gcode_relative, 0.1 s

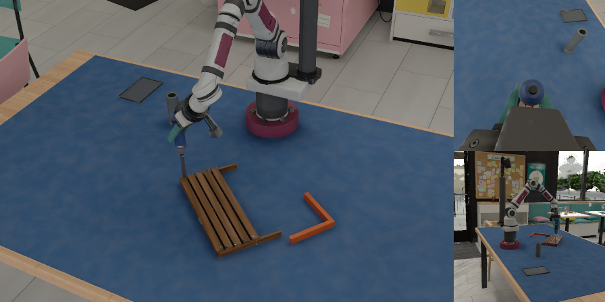R 372 -116 171, -17 -56 -81, -96 29 0, 30. Camera 1446 665 1130, -68 -40 -61, -46 88 -6

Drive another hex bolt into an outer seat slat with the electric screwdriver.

G91 G1 X0.1 Y0.1 Z-1.6 A0.0 B0.0 C0.0 S0.5
